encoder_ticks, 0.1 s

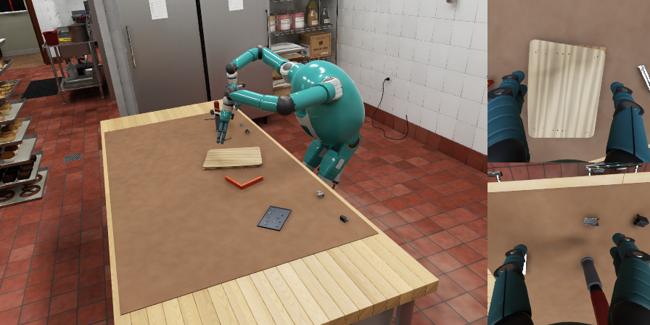R joints 88 108 -64 119 103 -80 -56, 408 -400 892, 0 0 -100, 0 100 0, 126, tips 0 -75 146, 12 74 147, -12 74 147. L joints 107 47 -65 80 -102 82 -53, 647 82 903, 29 -11 -95, -33 -94 1, 126, tips 0 75 145, 12 -74 147, -12 -74 147. Torso joints 390. Base. Camera 1119 1900 1669, -27 -85 -45, -94 34 -7
3048,3279,1319,3399,3218,1137,1412,126,0,-75,146,12,74,147,-12,74,147,3265,2586,1310,2964,888,2982,1448,126,0,75,145,12,-74,147,-12,-74,147,390,0,0,2048

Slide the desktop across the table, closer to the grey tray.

3048,3279,1319,3400,3217,1136,1413,126,0,-75,146,12,74,147,-12,74,147,3260,2514,1293,2843,848,2914,1372,126,0,75,145,12,-74,147,-12,-74,147,390,0,0,2048
